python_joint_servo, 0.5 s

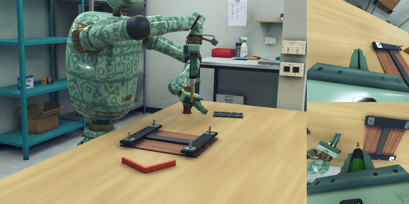R joints 112 20 -91 89 139 -115 87, 508 -65 265, -1 -1 -100, 34 -94 0, 30. L joints 75 35 -108 116 5 -71 -49, 523 51 75, 82 -38 -43, -31 -92 22, 3. Torso joints 274. Base. Camera 1163 -1779 502, -43 88 -20, 90 44 2
right.servo_j([1.949, 0.351, -1.590, 1.550, 2.432, -2.002, 1.519])
right.gripper.move(0.030)
left.servo_j([1.314, 0.610, -1.887, 2.021, 0.089, -1.240, -0.856])
left.gripper.move(0.003)
torso.move(0.274)
base.move(0.000, 0.000, 0.000)

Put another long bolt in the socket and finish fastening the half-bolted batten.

right.servo_j([1.905, 0.244, -1.583, 1.409, 2.365, -1.979, 1.464])
right.gripper.move(0.000)
left.servo_j([1.161, 0.349, -1.908, 1.806, -0.299, -1.458, -0.823])
